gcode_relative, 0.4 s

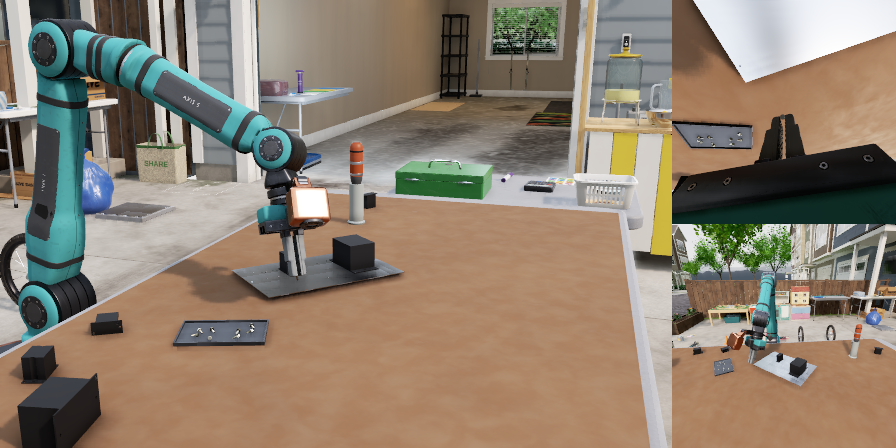R 721 -179 69, 22 -28 -93, 78 63 0, 6. Camera 1116 -1372 475, -25 94 -25, 97 26 0

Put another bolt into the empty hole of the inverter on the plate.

G91 G1 X32.4 Y62.4 Z-3.3 A11.9 B10.1 C2.8 S0.0
